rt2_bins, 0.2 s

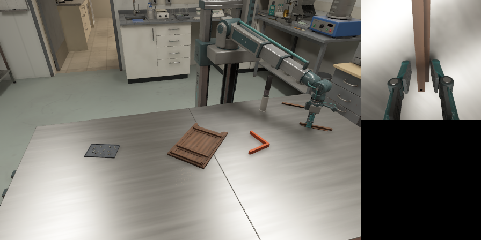R 703 245 19, 0 1 -100, 81 -58 -1, 30. Base. Camera 1616 -740 773, -81 20 -55, 24 97 0

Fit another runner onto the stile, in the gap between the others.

0 128 128 128 128 128 127 175 128 128 128
